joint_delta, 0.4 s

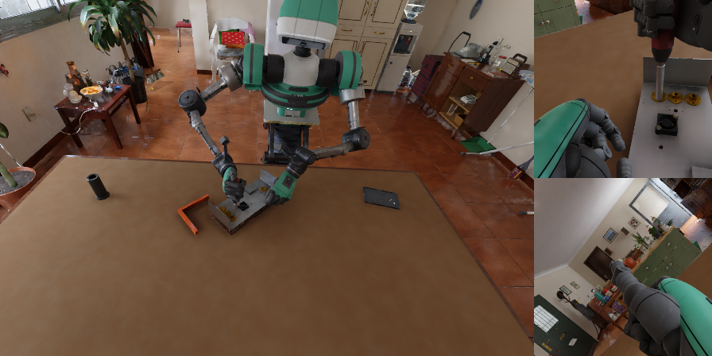R joints 43 59 -57 99 90 23 58, 619 -180 970, 48 87 7, 86 -49 14, 0, tips 66 94 80, 22 36 69, 5 32 58, -11 29 54, -27 36 67. L joints 49 14 -56 90 -146 57 -127, 522 -126 825, -13 -49 -86, -97 25 0, 1, tips 17 -35 107, 18 -59 107, 6 -43 74, -10 -40 66, -21 -40 60. Torso joints 229. Base. Camera 1157 -175 1515, -74 5 -68, 1 100 7

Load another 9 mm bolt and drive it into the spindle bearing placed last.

R500495494491480510523500t498501500i501501497m500503499r500502497l499501497 L501499500498501500499499t500500500i500500500m500500500r500500500l500500500 B500500500
